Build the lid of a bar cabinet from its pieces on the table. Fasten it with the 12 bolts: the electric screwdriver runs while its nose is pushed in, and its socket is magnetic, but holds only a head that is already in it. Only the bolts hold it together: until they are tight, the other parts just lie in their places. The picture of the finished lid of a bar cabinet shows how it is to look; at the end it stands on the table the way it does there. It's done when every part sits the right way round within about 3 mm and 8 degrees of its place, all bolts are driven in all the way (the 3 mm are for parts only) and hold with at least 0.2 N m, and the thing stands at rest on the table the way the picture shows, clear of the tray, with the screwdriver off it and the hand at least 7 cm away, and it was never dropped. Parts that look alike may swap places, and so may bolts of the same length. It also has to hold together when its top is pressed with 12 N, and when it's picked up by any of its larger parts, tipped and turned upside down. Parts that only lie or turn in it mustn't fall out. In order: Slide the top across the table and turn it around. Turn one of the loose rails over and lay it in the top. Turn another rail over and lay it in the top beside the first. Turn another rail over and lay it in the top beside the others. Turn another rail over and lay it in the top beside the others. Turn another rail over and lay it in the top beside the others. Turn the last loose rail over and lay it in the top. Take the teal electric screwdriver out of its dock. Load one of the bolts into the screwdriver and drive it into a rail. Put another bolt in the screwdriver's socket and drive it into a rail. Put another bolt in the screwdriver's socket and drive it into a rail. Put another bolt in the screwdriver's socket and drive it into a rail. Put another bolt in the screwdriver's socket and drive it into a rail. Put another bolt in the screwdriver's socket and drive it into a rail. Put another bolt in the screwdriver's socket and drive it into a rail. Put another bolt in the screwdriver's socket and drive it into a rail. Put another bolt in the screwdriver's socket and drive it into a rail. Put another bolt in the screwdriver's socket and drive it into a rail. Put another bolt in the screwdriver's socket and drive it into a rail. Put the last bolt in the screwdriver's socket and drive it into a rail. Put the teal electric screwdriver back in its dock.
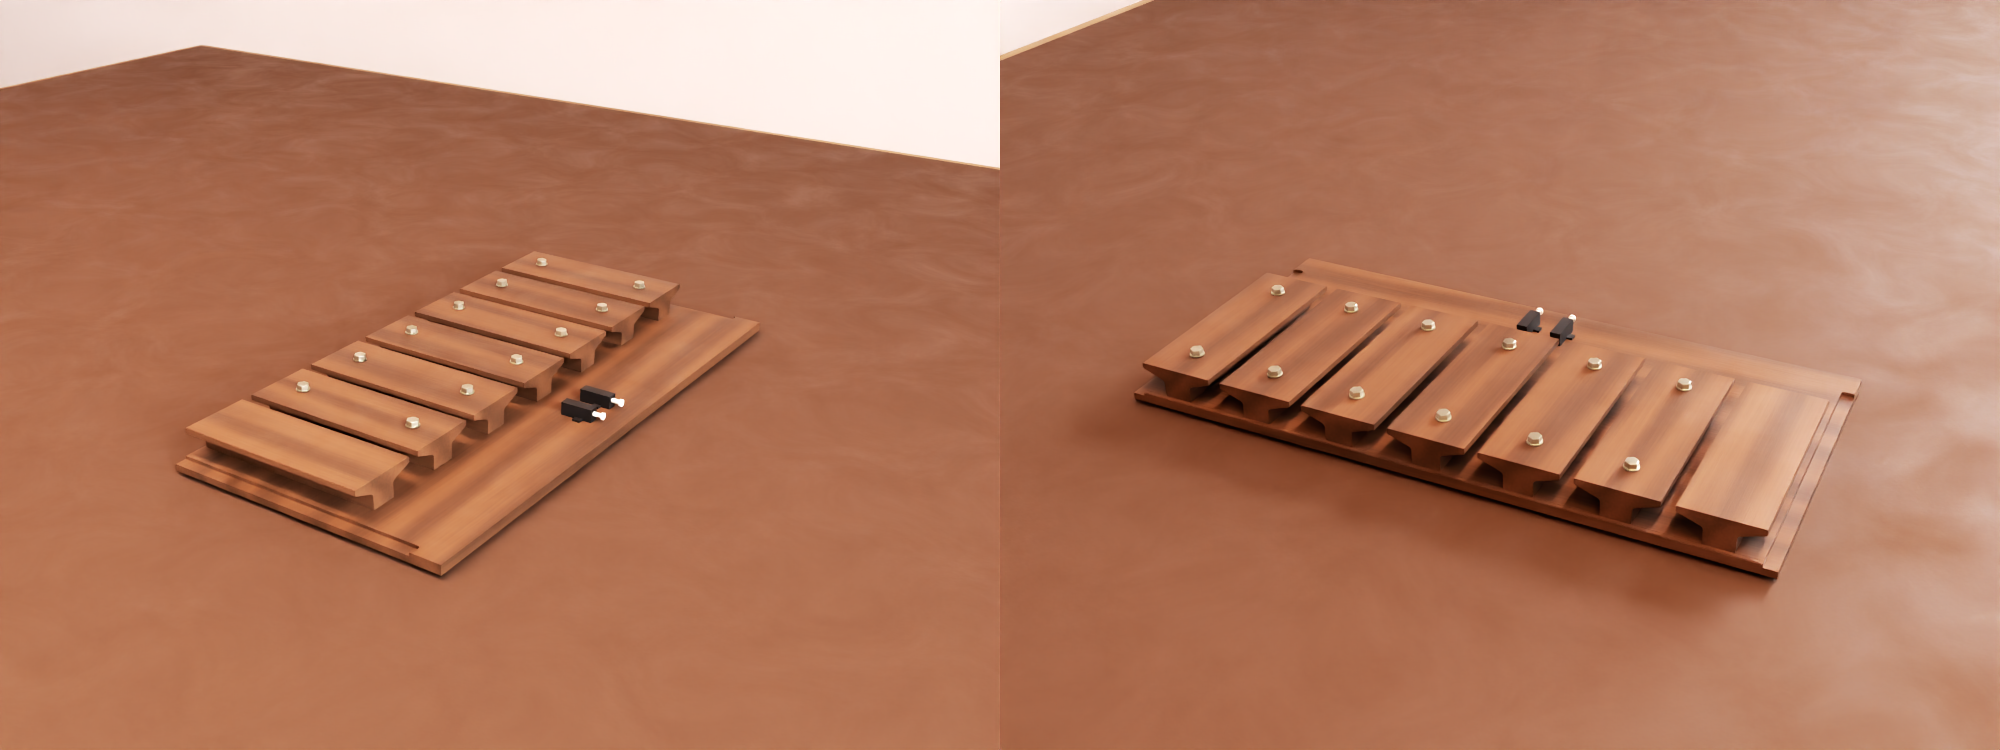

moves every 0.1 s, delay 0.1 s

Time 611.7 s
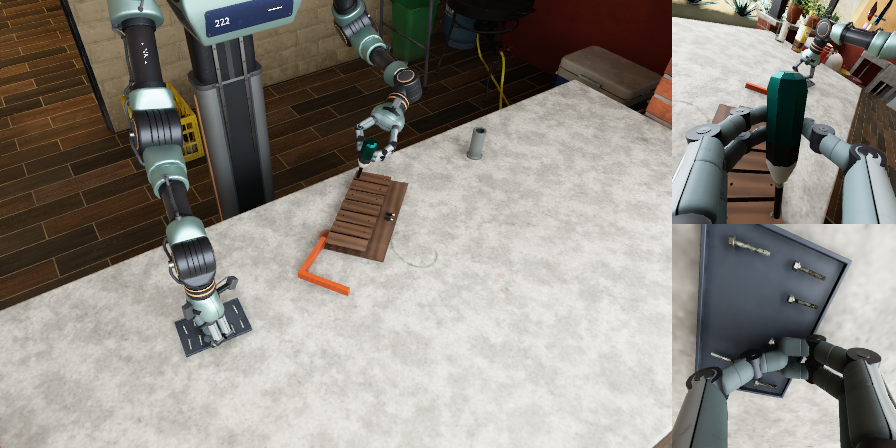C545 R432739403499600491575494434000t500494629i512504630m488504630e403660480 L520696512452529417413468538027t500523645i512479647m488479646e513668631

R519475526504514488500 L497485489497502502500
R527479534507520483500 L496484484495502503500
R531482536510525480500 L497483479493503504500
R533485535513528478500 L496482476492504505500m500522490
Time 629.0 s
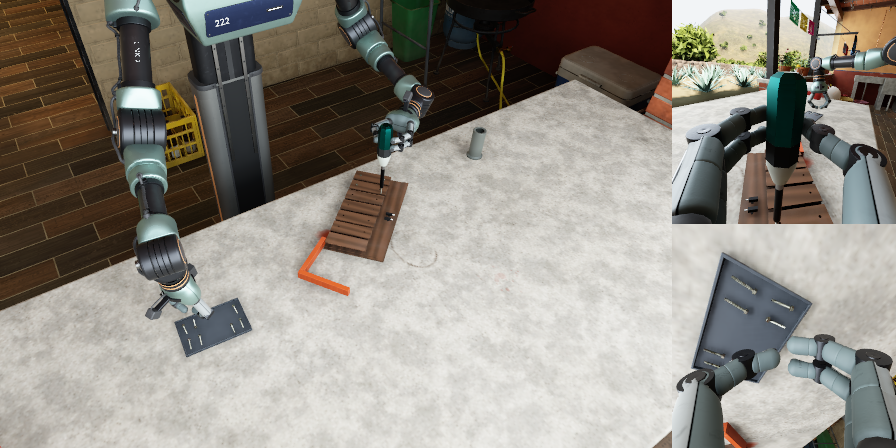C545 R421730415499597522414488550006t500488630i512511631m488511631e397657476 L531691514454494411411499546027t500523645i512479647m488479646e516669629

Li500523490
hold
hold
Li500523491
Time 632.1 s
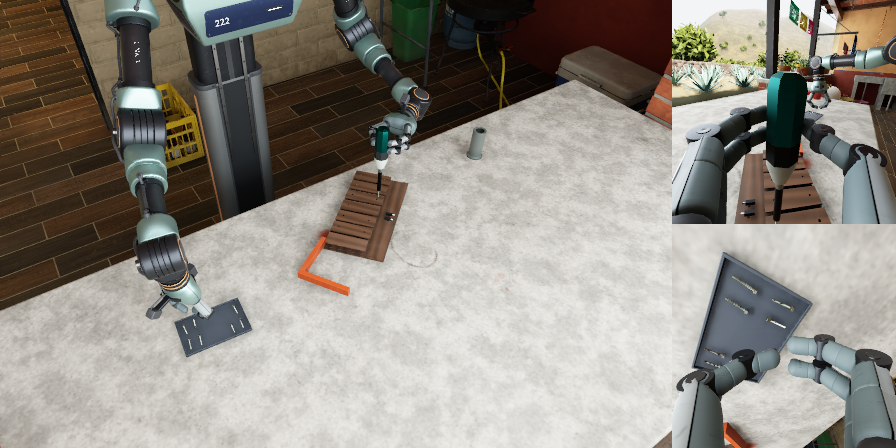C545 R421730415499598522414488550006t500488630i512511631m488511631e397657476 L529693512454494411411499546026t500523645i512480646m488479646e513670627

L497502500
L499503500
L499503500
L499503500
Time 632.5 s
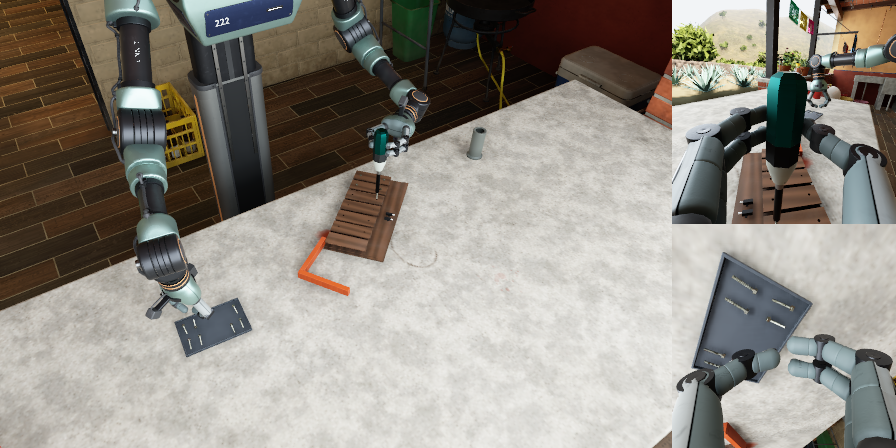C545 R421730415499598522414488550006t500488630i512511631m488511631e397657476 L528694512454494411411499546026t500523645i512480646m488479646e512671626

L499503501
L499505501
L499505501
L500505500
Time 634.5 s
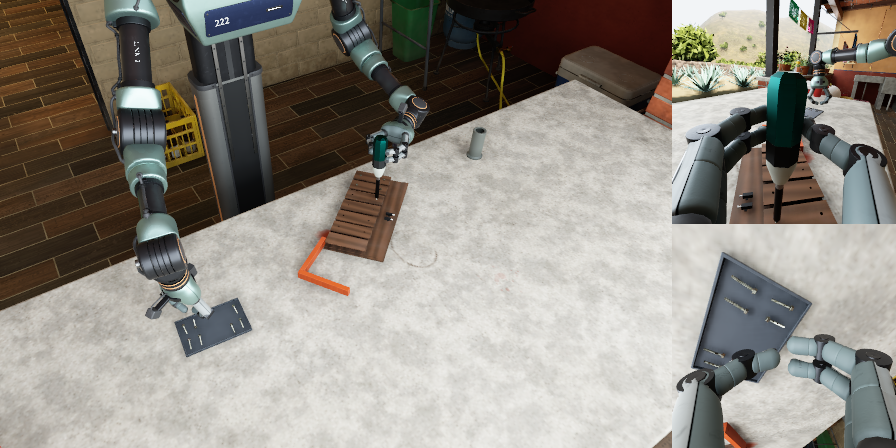C545 R421730415499598522414488550006t500488630i512511631m488511631e397657476 L528699512454493411411499546026t500523645i512480646m488479646e511672623

L501503500
L501504501
hold
L500503502
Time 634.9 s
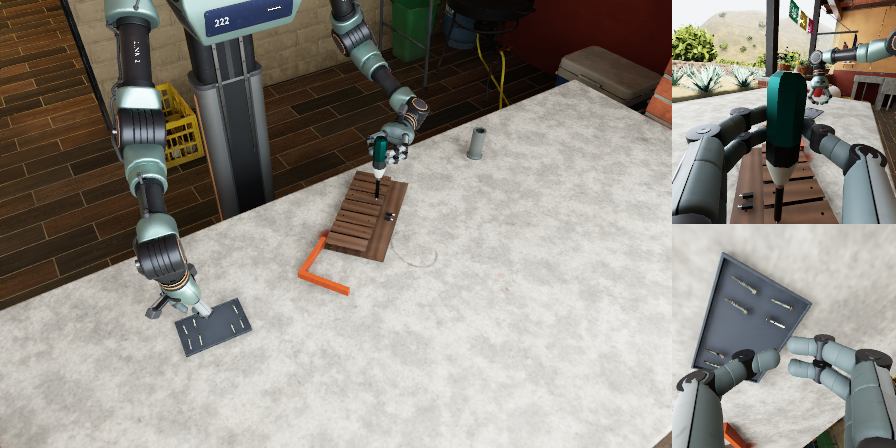C545 R421730415499598522414488550006t500488630i512511631m488511631e397657476 L528699512454493411411499546026t500523645i512480646m488479646e511673622

L500503502
hold
L499504502
hold
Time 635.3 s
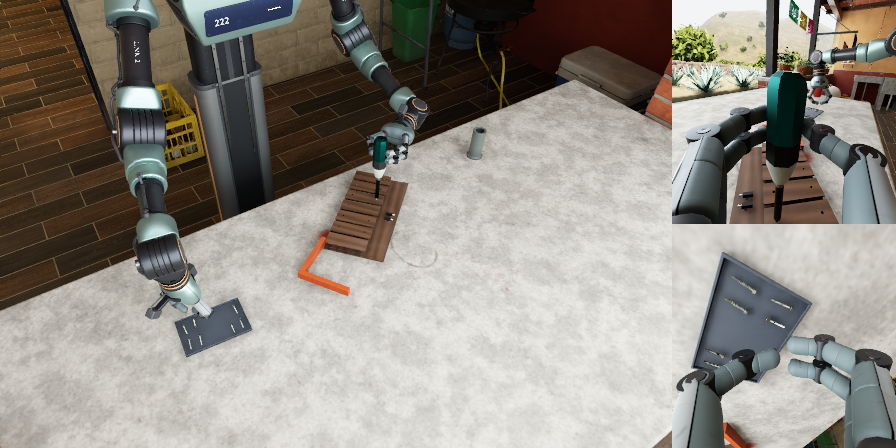C545 R421730415499598522414488550006t500488630i512511631m488511631e397657476 L528699512454493411411499546026t500523645i512480646m488479646e511673622

L499504502
hold
L499504501
hold
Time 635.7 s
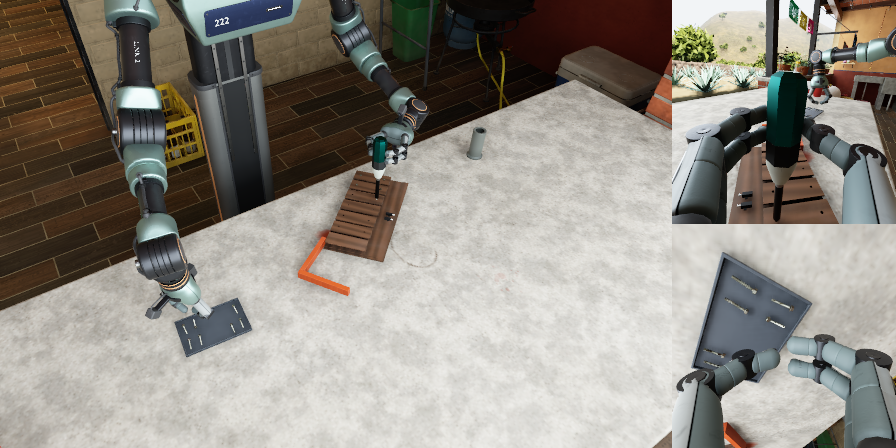C545 R421730415499598522414488550006t500488630i512511631m488511631e397657476 L528700512454493411411499546026t500523645i512480646m488479646e511673622

hold
L501504501
hold
hold
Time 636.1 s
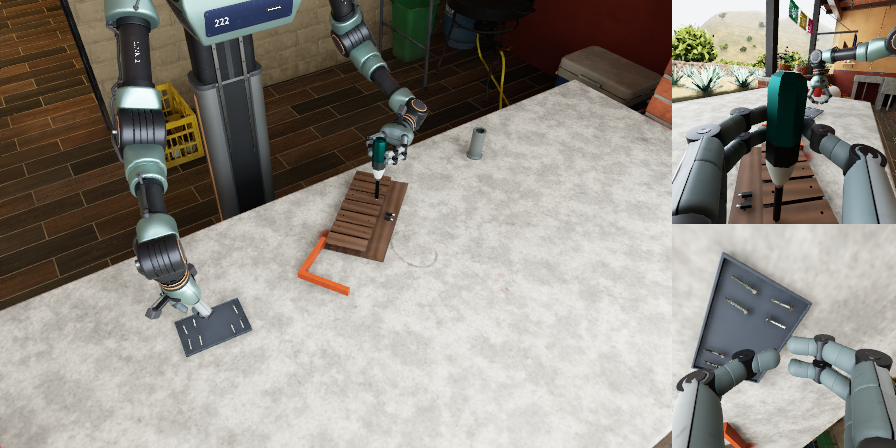C545 R421730415499598522414488550006t500488630i512511631m488511631e397657476 L528700511454493411411499546026t500523645i512480646m488479646e511673622

L501504502
hold
L500504502
hold
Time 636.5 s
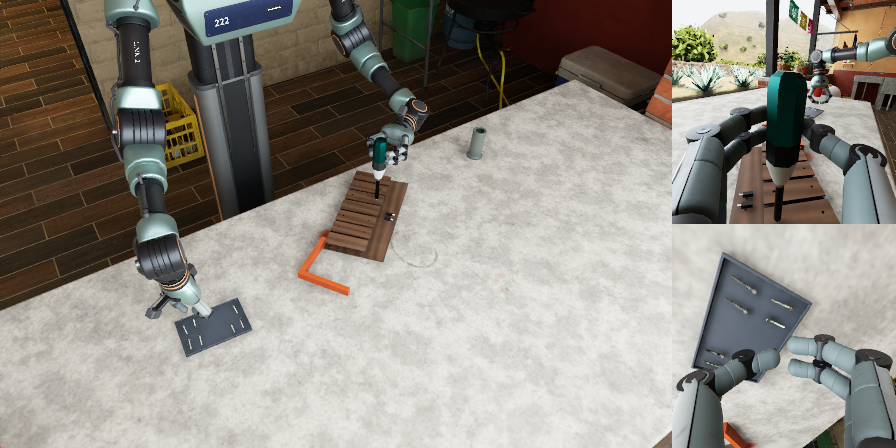C545 R421730415499598522414488550006t500488630i512511631m488511631e397657476 L528700511454493411411499546026t500523645i512480646m488479646e511673622

hold
L500505502
hold
L500504502
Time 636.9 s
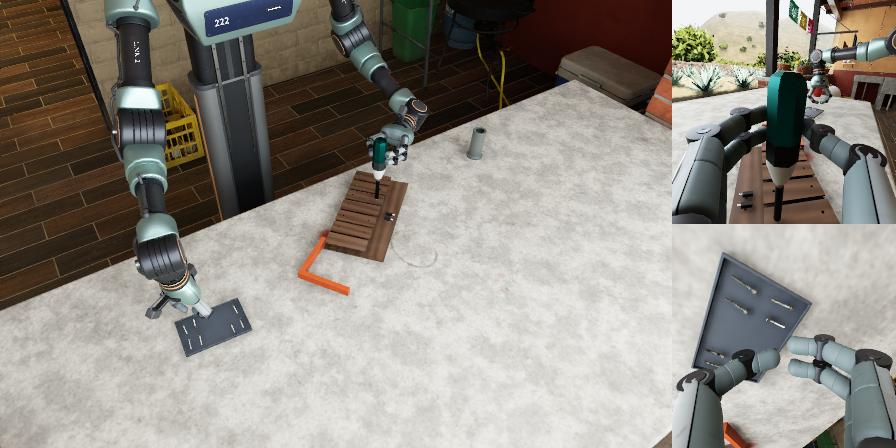C545 R421730415499598522414488550006t500488630i512511631m488511631e397657476 L528700511454493411411499546026t500523645i512480646m488479646e511673622

hold
L500504502
hold
L500505502
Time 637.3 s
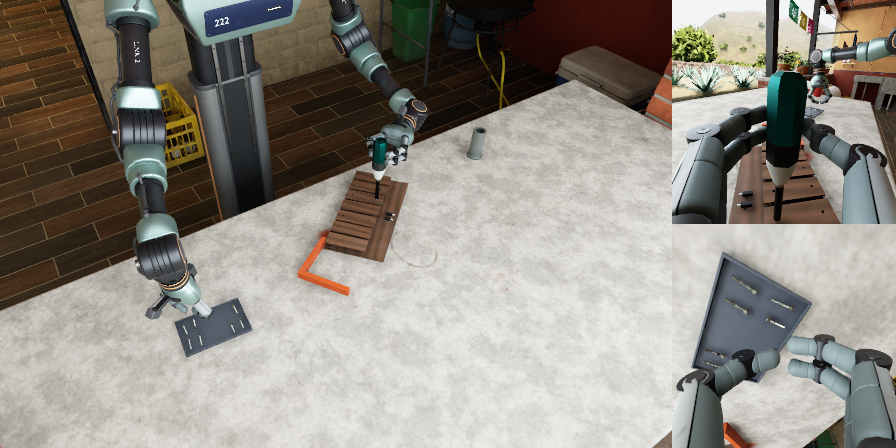C545 R421730415499598522414488550006t500488630i512511631m488511631e397657476 L528700511454493411411499546026t500523645i512480646m488479646e511673622

hold
hold
hold
hold
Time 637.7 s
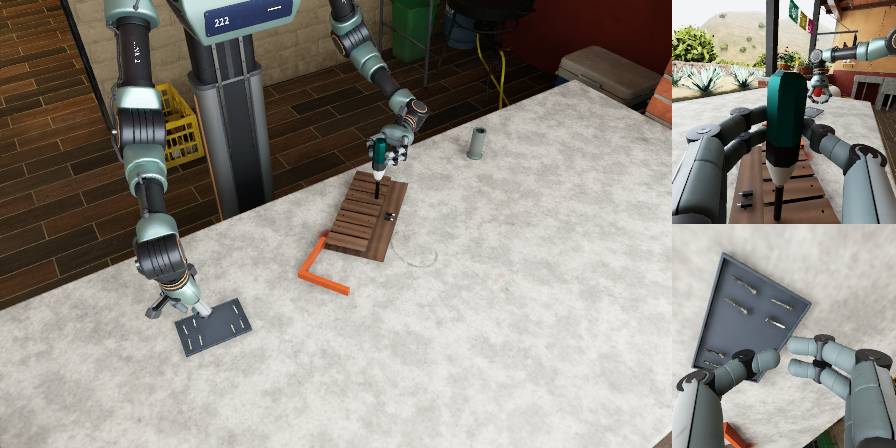C545 R421730415499598522414488550006t500488630i512511631m488511631e397657476 L528700511454493411411499546026t500523645i512480646m488479646e511673622

hold
hold
hold
L500505502
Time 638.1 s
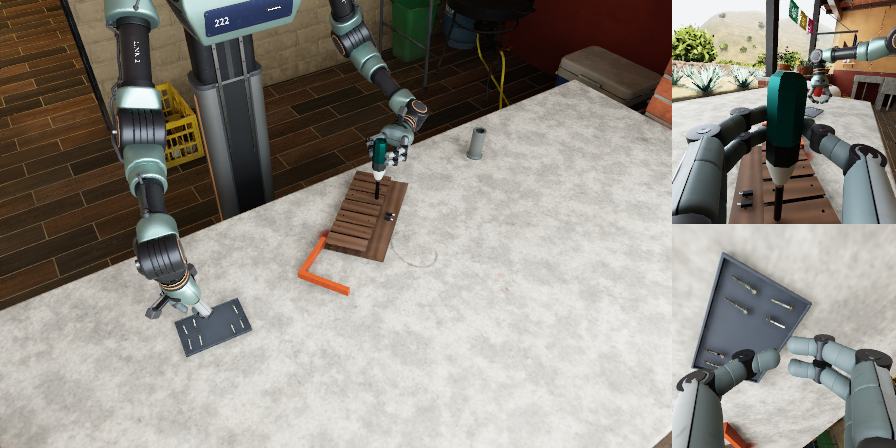C545 R421730415499598522414488550006t500488630i512511631m488511631e397657476 L528701511454493411411499546026t500523645i512480646m488479646e511673622

hold
L500504502
hold
L500504502
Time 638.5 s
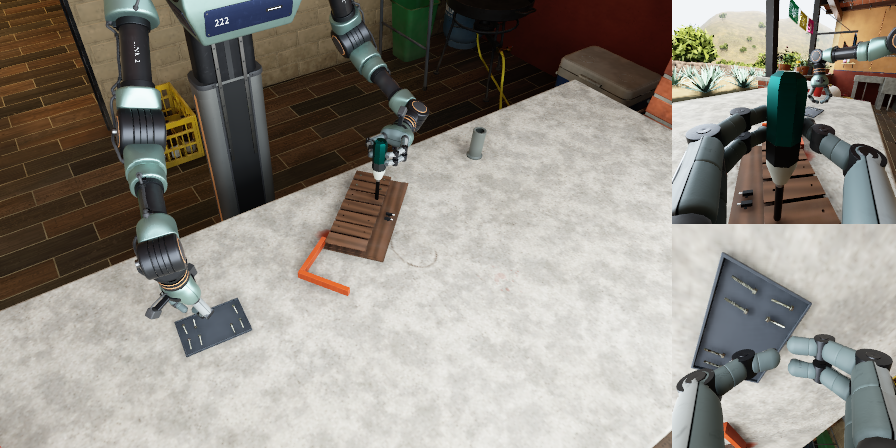C545 R421730415499598522414488550006t500488630i512511631m488511631e397657476 L528701511454493411411499546026t500523645i512480646m488479646e511673622

hold
hold
L500505502
hold
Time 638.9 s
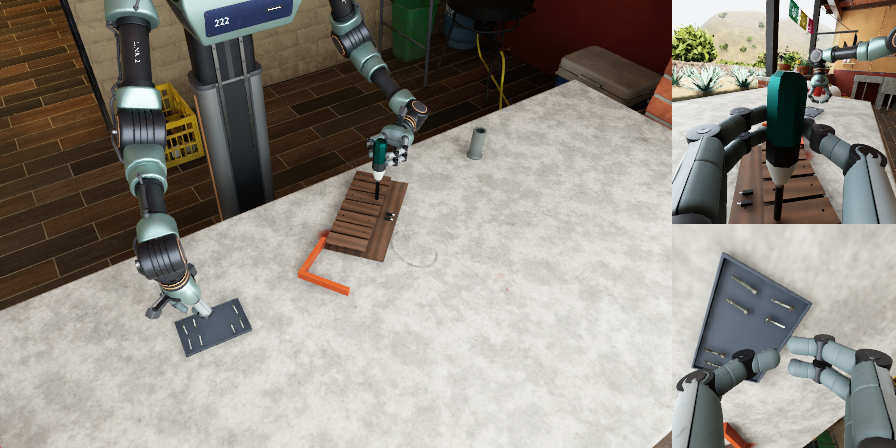C545 R421730415499598522414488550006t500488630i512511631m488511631e397657476 L528701511454493411411499546026t500523645i512480646m488479646e511673622

L500504502
hold
hold
L500504502
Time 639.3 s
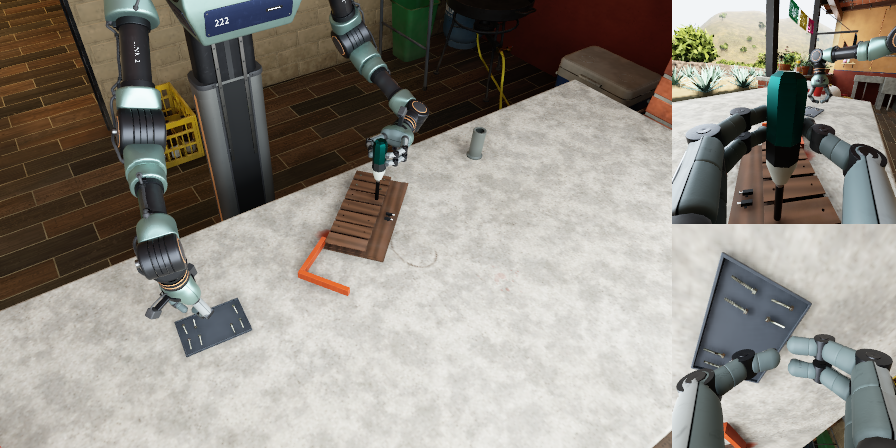C545 R421730415499598522414488550006t500488630i512511631m488511631e397657476 L528701511454493411411499546026t500523645i512480646m488479646e511673621

hold
hold
L499505503t500470487i500519493m500517495
Lm500518494
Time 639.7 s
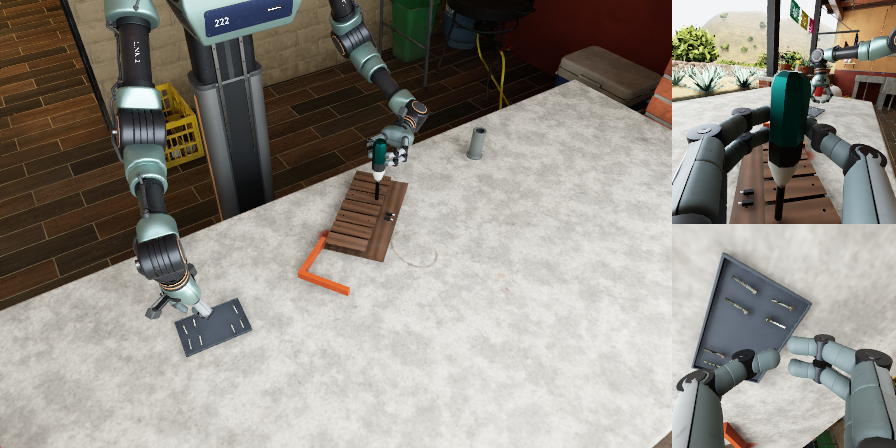C545 R421730415499598522414488550006t500488630i512511631m488511631e397657476 L528701511455493411411499546027t500524646i512481646m488480645e511673621

L500504502i500521492
Lt500472488m500520493
hold
Li500522491
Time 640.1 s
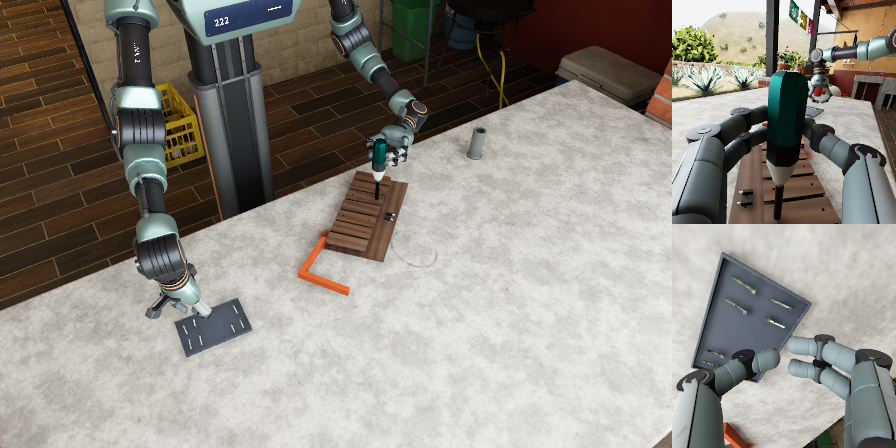C545 R421730415499598522414488550006t500488630i512511631m488511631e397657476 L528701511454493411411499546027t500524645i512480646m488479646e511673621

hold
hold
hold
hold
Lt500472487
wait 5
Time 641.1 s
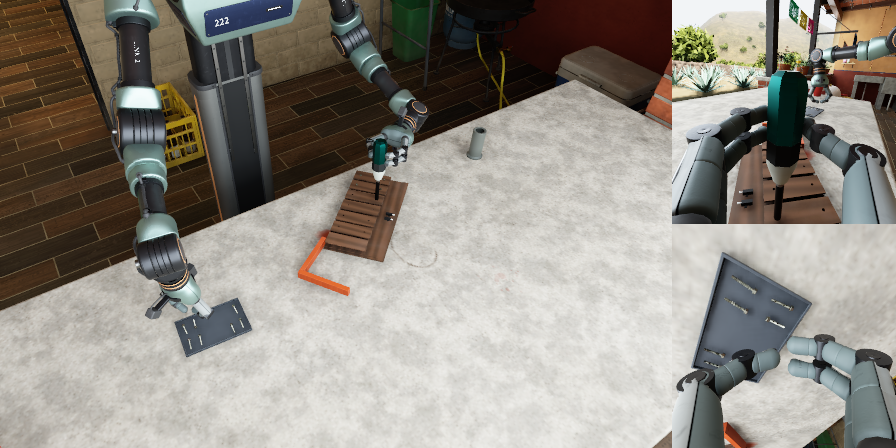C545 R421730415499598522414488550006t500488630i512511631m488511631e397657476 L528701512454493411411499546027t500523645i512480646m488479646e511673621

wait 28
Lm500520493
Li500522492
hold
hold
Li500522491
hold
hold
hold
hold
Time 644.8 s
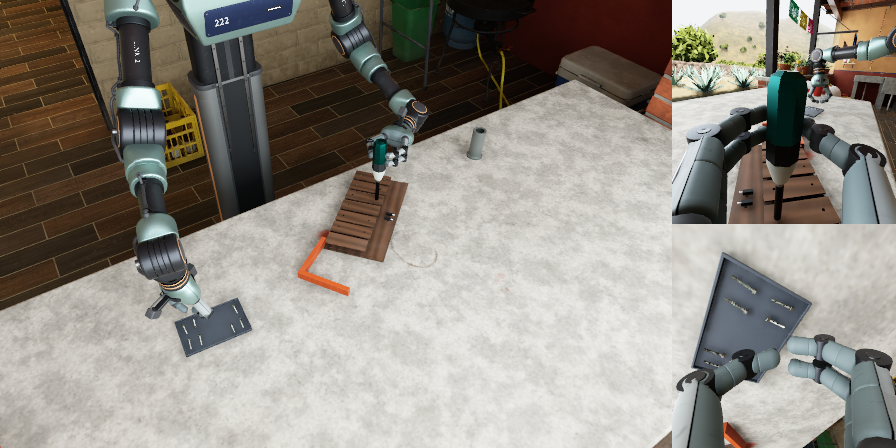C545 R421730415499598522414488550006t500488630i512511631m488511631e397657476 L528701512454493411411499546027t500523645i512479647m488479646e511673621

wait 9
R500502501 L499502502
R500505501500499500500 L499499501
R500511500500498500500 L500498498504500500500
R500516500500497500500 L500498494507500500500
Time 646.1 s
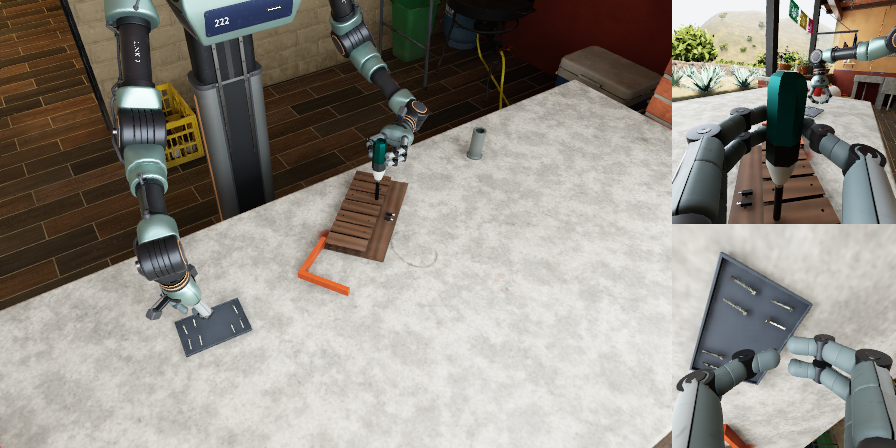C545 R421732415499598522414488549006t500488630i512511631m488511631e398656475 L528700511454493411411499546027t500523645i512479647m488479646e511673622

R500518500500497500500 L500498488512500500500
R499517501 L501498483515500500500
R499513501 L502498479518500501500
R499508502 L501500477519500501500
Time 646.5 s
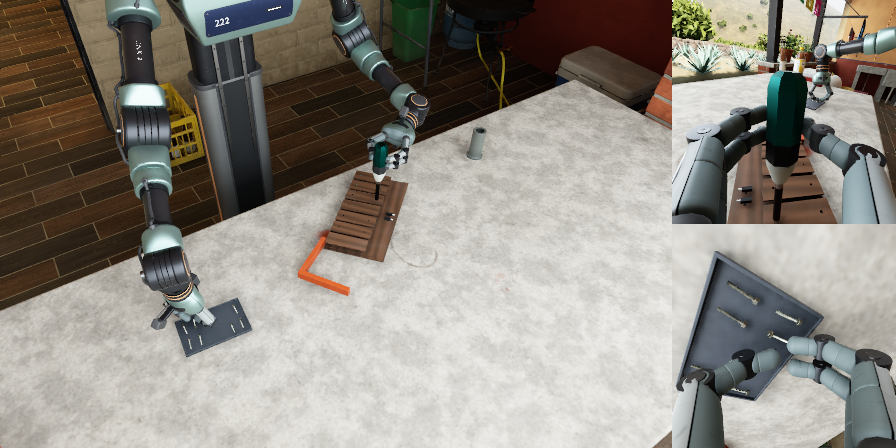C545 R421739415498597523412488547006t500488630i512511631m488511631e401653472 L528700505454509412411490545027t500523645i512479647m488479646e513673620

L501502477518499501500
R499500501 L500503480516499501500
L500500488511500501500
L500497495505500500500m500521492
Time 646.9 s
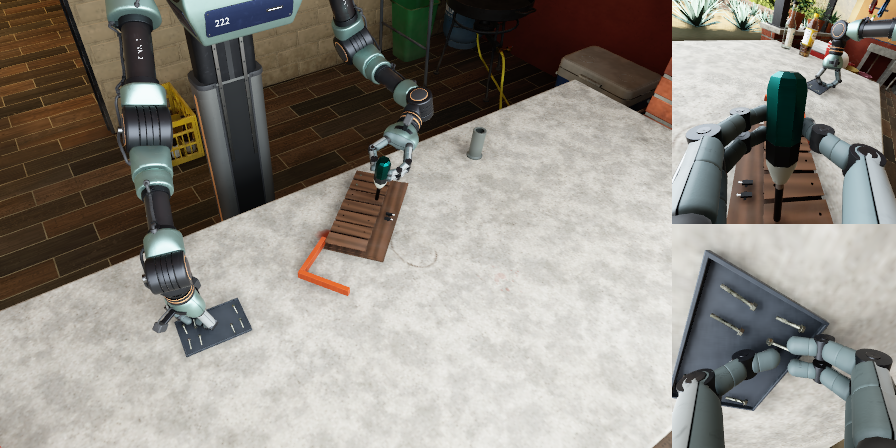C545 R421741415498597522412488547006t500488630i512511631m488511631e402653472 L528702496454530416411478541027t500523645i512479647m488478646e513675612

L500493499
L500491501500500500500
L500488501
L500487501
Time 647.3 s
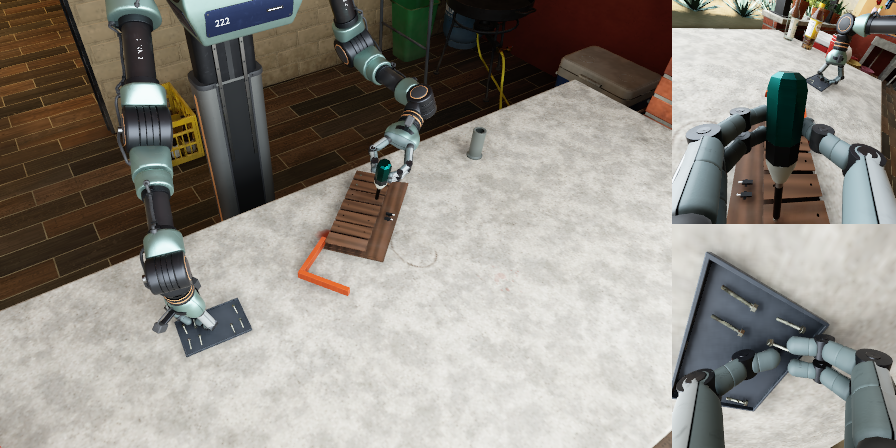C545 R421741414498597522412488547006t500488630i512511631m488511631e402653472 L529700496454532417411477540027t500523645i512479647m488478646e513675611

L500491500
hold
L499498501
hold
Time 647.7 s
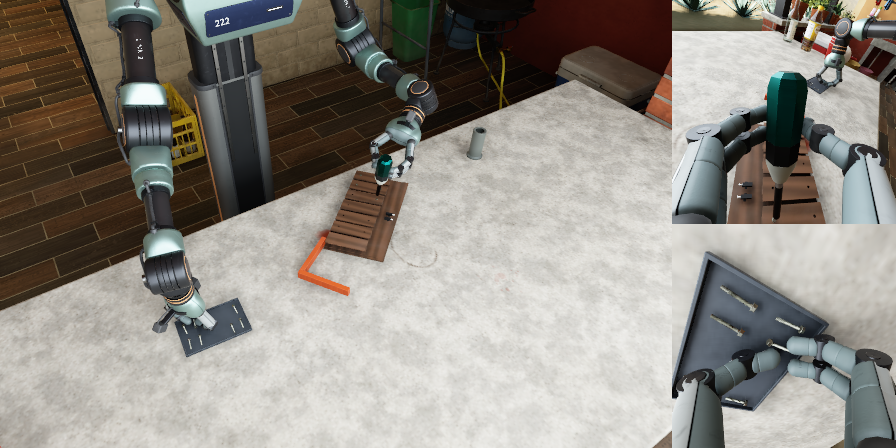C545 R421741415498597522412488547006t500488630i512511631m488511631e402653472 L529697496454532417411477540027t500523645i512479647m488478646e514675612

Ri500500499
hold
hold
hold
Ri500500501
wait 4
R499500503
hold
R499500503
Rt500500499i500501500
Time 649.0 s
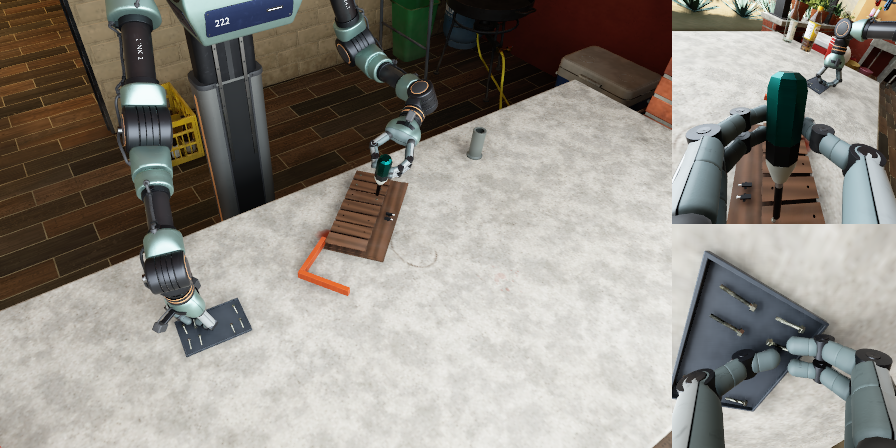C545 R421741415498598522412488547006t500488630i512510631m488511631e401653473 L529697496454532417411477540027t500523645i512479647m488478646e514675612

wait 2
R499500502
Rt500504501i500496501m500495500
hold
Rt500504501m500495500
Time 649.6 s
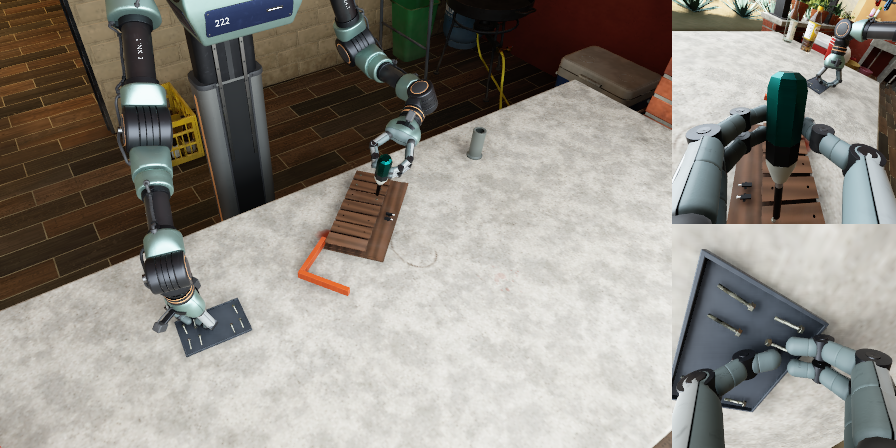C545 R421741415498597522412488547002t500490629i512509630m488509631e401653473 L529697496454532417411477540027t500523645i512479647m488478646e514675612

Rt500504501i500496501m500496500
Rt500501499i500499500m500498499
Rt500503498i500498499m500497498
Rt500504496i500497498m500496497
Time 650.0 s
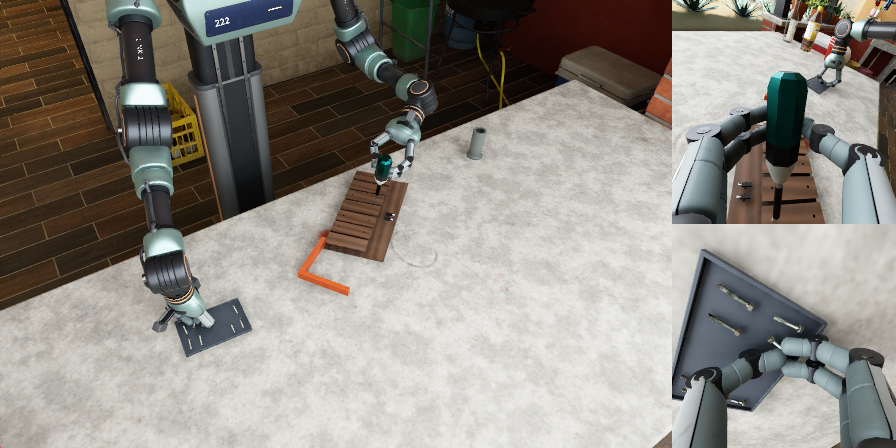C545 R421741415498597522412488547000t500493629i512506629m488505630e401653473 L529697496454532417411477540027t500523645i512479647m488478646e514675612

Rt500504498i500497499
Rt500501499i500499500m500499499
Rm500499500
hold
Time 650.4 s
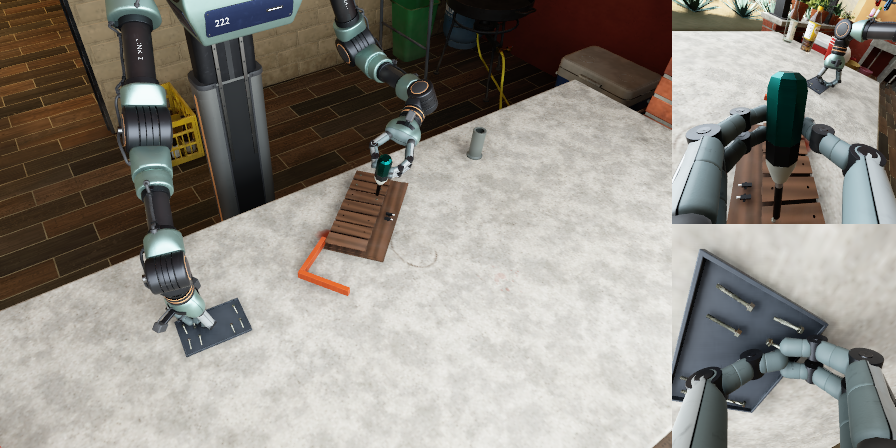C545 R421741415498597522412488547000t500495628i512505629m488504629e401653473 L529697496454532417411477540027t500523645i512479647m488478646e514675612

Rt500501500
hold
hold
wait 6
R500496502 L500497501
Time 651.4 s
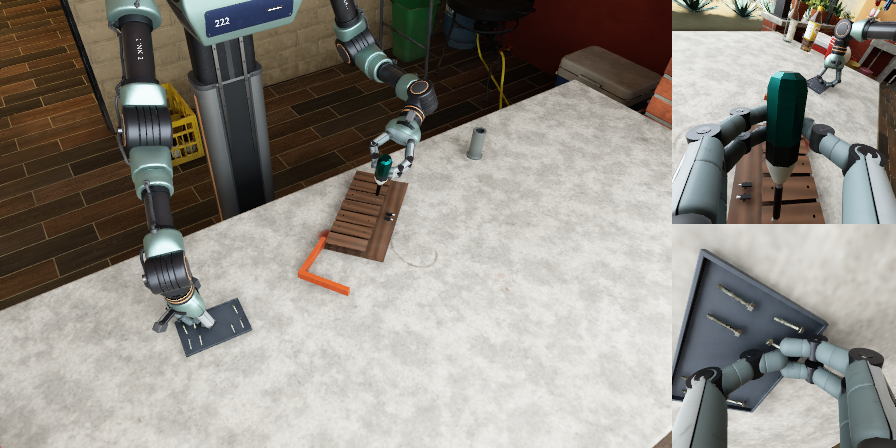C545 R421741415498597522412488547000t500495628i512505629m488504630e401653473 L529697496454532417411477540027t500523645i512479647m488478646e514675612

R501492502 L499496501
R503484504500499499500i500499500 L499493500
R507477507500497496500 L498490499
R517475516501492490500 L497487497498501501500
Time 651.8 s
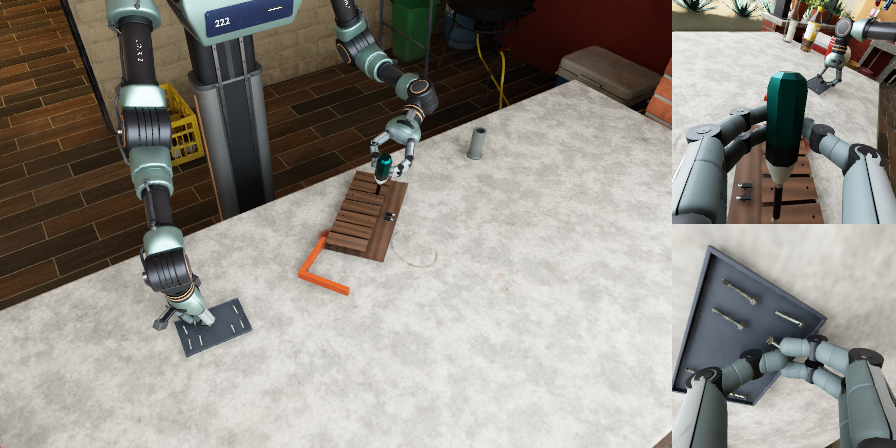C545 R422737416499598522412489546000t500495628i512505629m488504630e398657476 L529696495454532417411477540027t500523645i512479647m488478646e515675612

R528477524501486484500m500498499 L495485494496502503500
R534482529500482478500 L494484490495502504500
R535486530498479474500i500499500 L493483487493503505500
R535488530496477471500 L492482485491504507500
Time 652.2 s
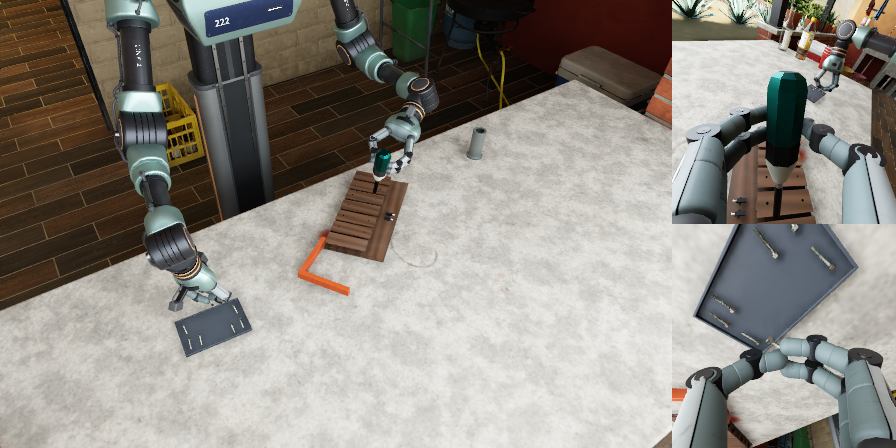C545 R434729425518596524404511527000t500495628i512505629m488503630e392665485 L527690492451526417413476544027t500523645i512479647m488478646e514676608

R536488529494476469500 L491482483490505508500
R537488528491477468500 L490481481488505509500
R537488527488478468500 L490480481487506509500
R536489527486480469500 L490481481487506509500
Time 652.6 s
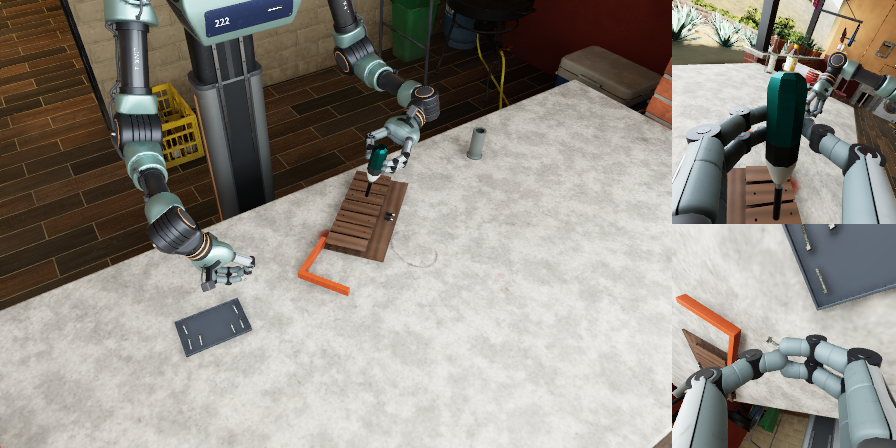C545 R448724435544586525412547496000t500494628i512504630m488503630e387669492 L523683485444509418419474552027t500523645i512479647m488478646e513677600

R536489527484481469500 L490481481487506510500
R537489528482483469500 L489481481487506510500
R538490527481486470500 L489481480488506509500t500474488
R537491527482489473500 L488481480489505508500
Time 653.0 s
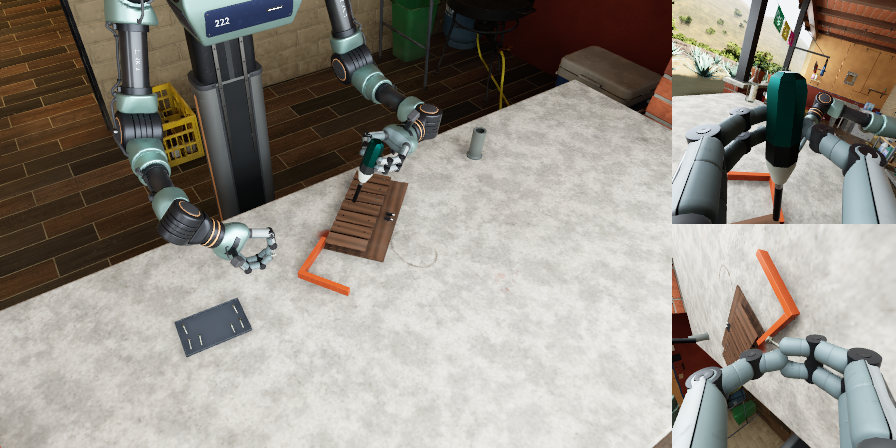C545 R466719447574563523449575457000t500494628i512504630m488503630e385675504 L519675476437483424429474565027t500523645i512479647m488478646e510676584

R537493528483491477500 L487481480489505508500
R534497524486494483500 L487484481491505507500
R530500517490496488500 L487488482493504506500
R521502510 L488496486495502504500
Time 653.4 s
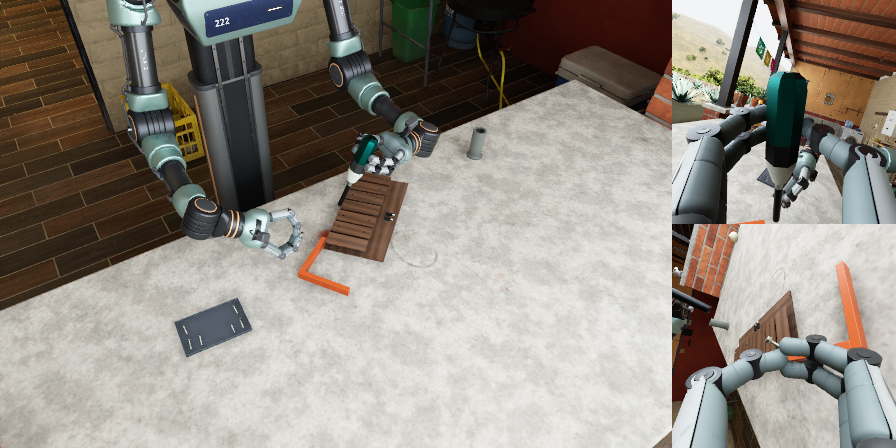C545 R482717457587544520478574436000t500494628i512504630m488503630e391678513 L513668468434466433437477574027t500523645i512479647m488478646e508674571

R513502506 L488502491497501502500
R506502504 L490506495
L492507498
L494506500500500500500
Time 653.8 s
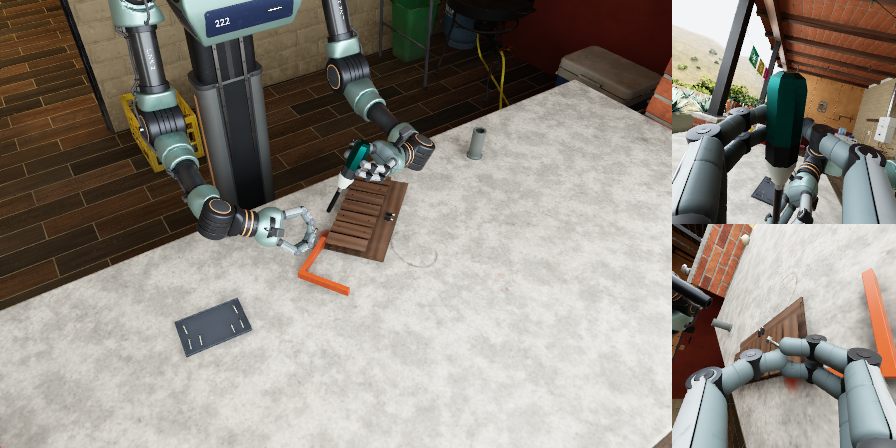C545 R487718459588542520481573434000t500494628i512504630m488503630e394678514 L509669464434462435438478575027t500523645i512479647m488478646e507673567

L496504501
L498501501
hold
hold
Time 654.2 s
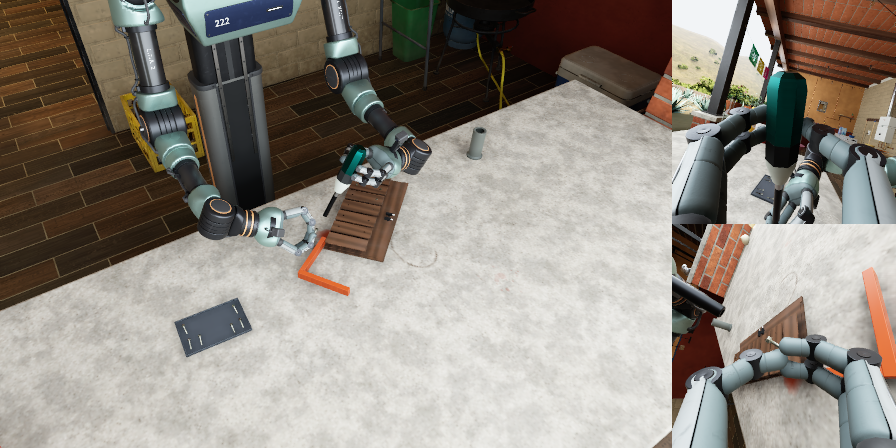C545 R487718459588542520481573435000t500494628i512504630m488503630e394678514 L508671463434462435438477575027t500523645i512479647m488478646e506673567

R500498501499500499500
hold
R499499501500500500500
hold
hold
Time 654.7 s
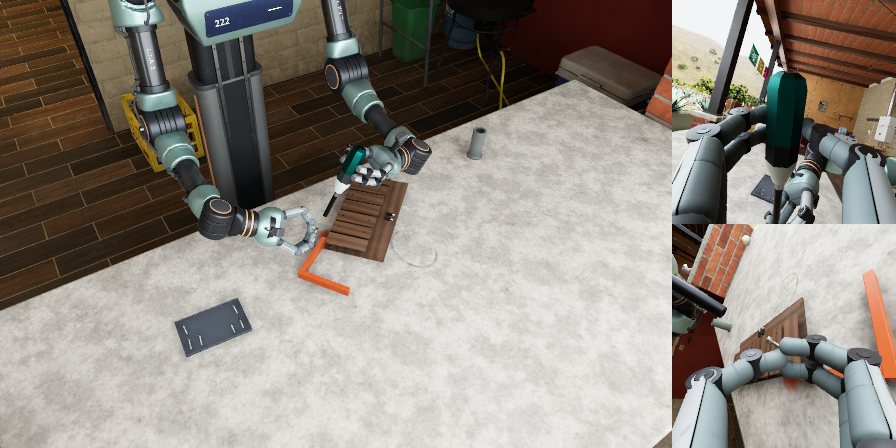C545 R487718459589541520481573434000t500494628i512504630m488503630e394678514 L508671463434462435438477575027t500523645i512479647m488478646e506673567

hold
Lm500522491
hold
hold
hold
hold
hold
hold
hold
hold
hold
hold
hold
hold
hold
hold
Li500523491
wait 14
R500499501500499500500 L499499501
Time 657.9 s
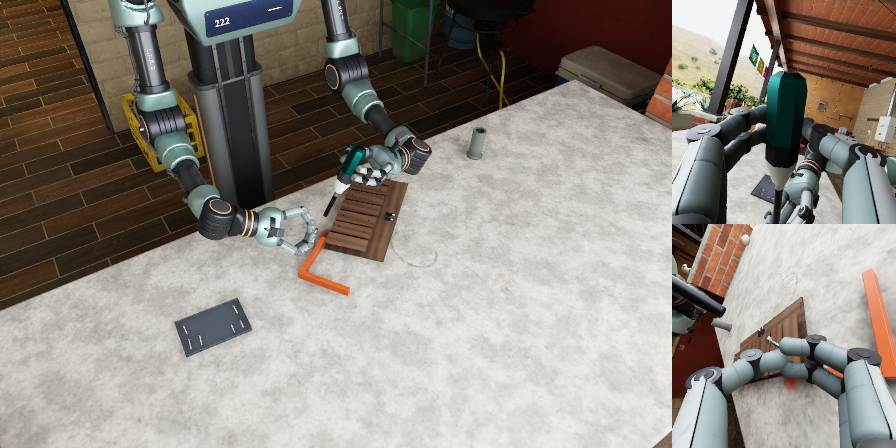C545 R487718459589542520481573434000t500494628i512504630m488503630e394678514 L508671463434462435438477575027t500523645i512479647m488478646e506673567

R500498501501497500500 L498501501
R500498500503493500500 L496503500
R499498499505488501500 L494506499
R499498499506486501500 L493508497
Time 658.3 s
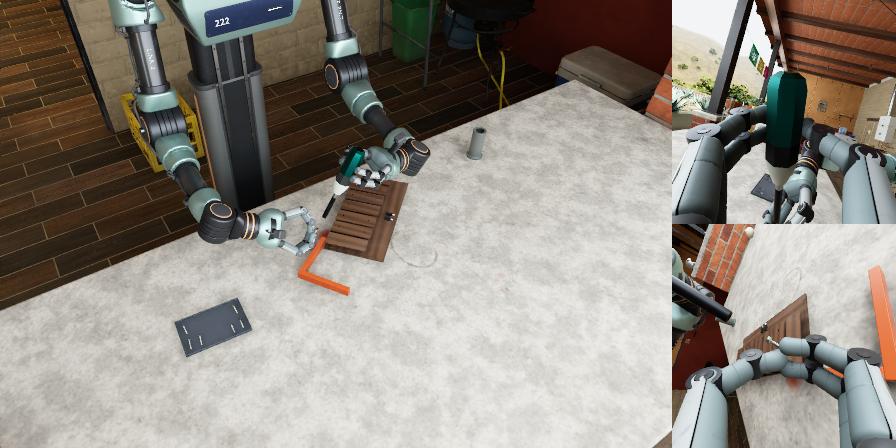C545 R487718459586541530487575436000t500494628i512504630m488503630e397676508 L507673463434462435438477575027t500523645i512479647m488478646e506673567

R499498500504489501500t500502499i500499499 L492510497
R499499501503493501500i500498499m500498499 L493508498
R499499502 L495504500
L498501501
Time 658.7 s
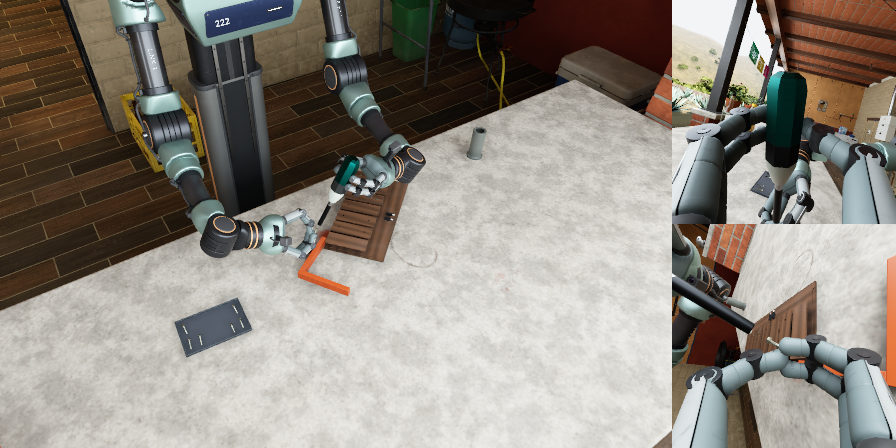C545 R487718459582540542493579438000t500495628i512504629m488503630e401673502 L504677462435462435438477575027t500523645i512479647m488479646e505672565

hold
Rt500503499m500497499
R500499501t500503498i500498499
Lt500474489
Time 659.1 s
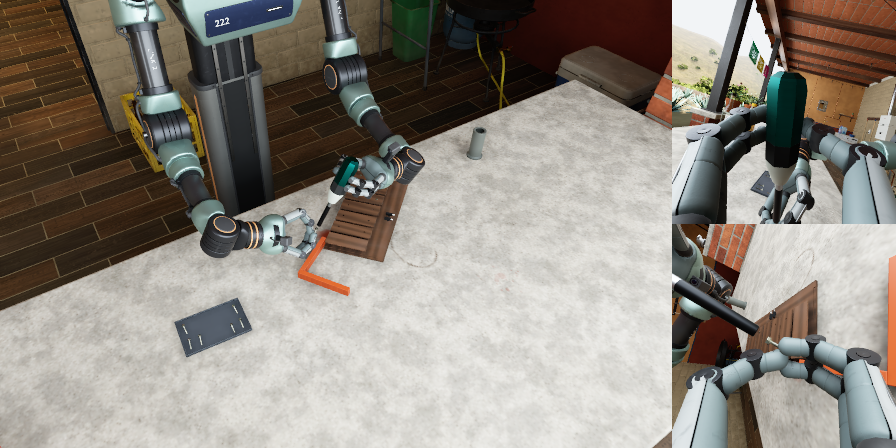C545 R487718459581540542493578438000t500495628i512504630m488503630e401673502 L504677462434462435438477575027t500523645i512479647m488479646e505672565

Rt500503498i500497499 L499498501
hold
hold
Ri500498499
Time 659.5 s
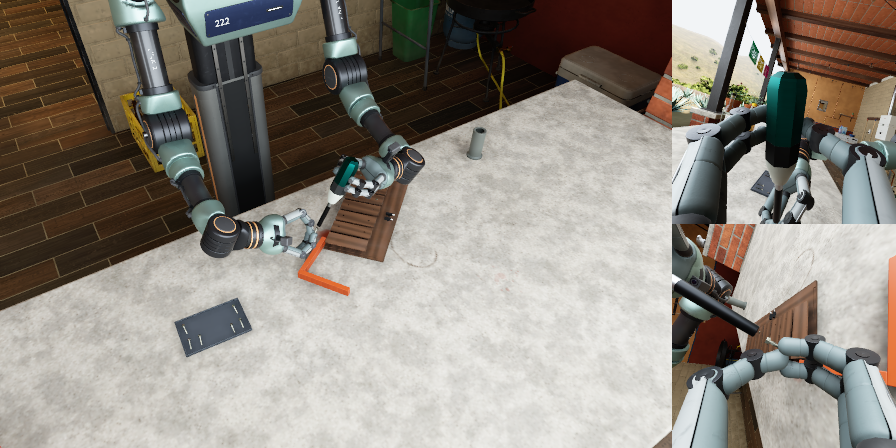C545 R487718459582540542493578438000t500495628i512503630m488503630e401673502 L504677462434462435438477575027t500523645i512479647m488479646e505672565

hold
R499498501
hold
hold
hold
R500499501
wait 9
R500498501
R501496499
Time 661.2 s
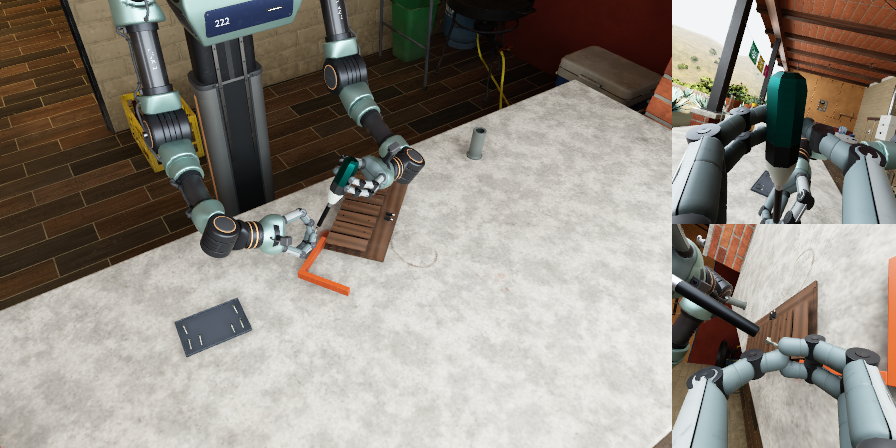C545 R487717459582540542493578438000t500495628i512503630m488503630e401673502 L504677462434462435438477575027t500523645i512479647m488479646e505672565

R502494499
R501494499
R501495501
R500495501
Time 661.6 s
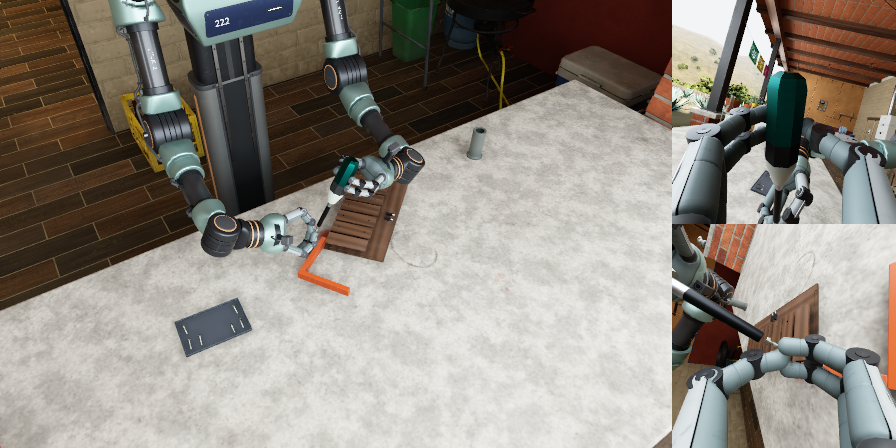C545 R487716459581540542493579439000t500495628i512503630m488503630e401673501 L504677462434462435438477575027t500523645i512479647m488479646e505672565

hold
R500498501
hold
R500498501
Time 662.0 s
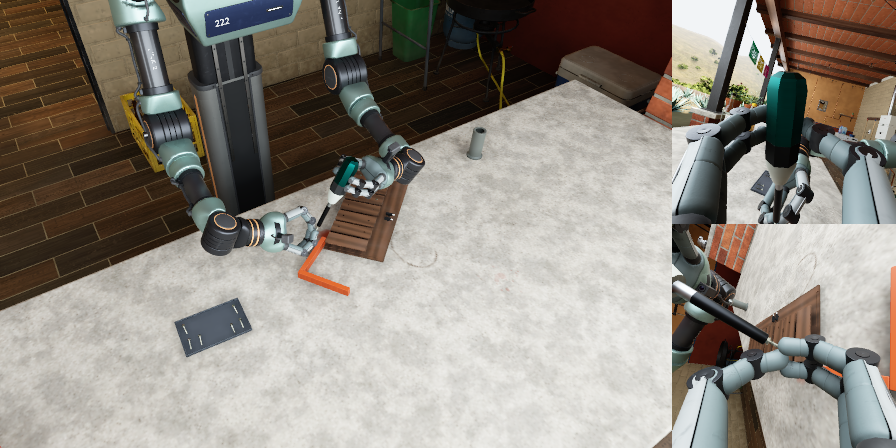C545 R487715459581540542493578438000t500495628i512503630m488503630e401673501 L504677462434462435438477575027t500523645i512479647m488479646e505672565

R500498501
R500497502
R500497502
R500497502
